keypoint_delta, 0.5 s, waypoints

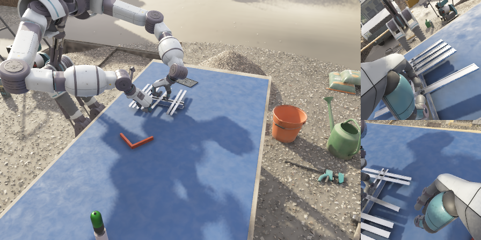R -197 848 1281, -18 83 53, 88 37 -29, 12, tips 21 42 153, 34 74 155, 9 74 155. L -111 934 1509, -4 100 1, 95 4 -31, 12, tips 24 -36 133, 26 -81 136, 8 -54 93. Base. Camera 968, 1 59 81, 100 -2 0

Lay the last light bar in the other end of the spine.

R500500500496498502504501499t500500500i500500500m500500500 L501442504497501502505501500t500500500i500500500m500500500 B500500500
